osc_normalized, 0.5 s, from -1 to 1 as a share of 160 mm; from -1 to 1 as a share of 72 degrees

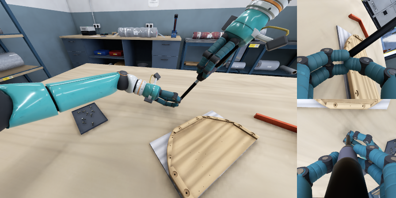R 521 -97 187, 0 42 -91, -73 63 29, 19, tips 0 -18 144, 12 18 145, -12 18 145. L 514 -38 62, 3 -95 -32, -63 -26 73, 0, tips 0 5 129, 12 -4 130, -12 -3 130. Base. Head 12 36. Camera 194 18 299, 79 16 -59, 20 -98 0

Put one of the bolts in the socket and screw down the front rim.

[-0.001, -0.001, -0.010, -0.004, 0.184, -0.360, 0.93, 0.000, 0.000, 0.000, 0.000, 0.000, 0.000, 0.000, 0.000, 0.000, 0.000, 0.000, 0.000, 0.000, 0.000, 0.000, 1.00, 0.000, 0.000, 0.000, 0.000, 0.006, -0.001, 0.000, 0.000, 0.000, 0.000, 0.000, 0.000, 0.000, 0.000]
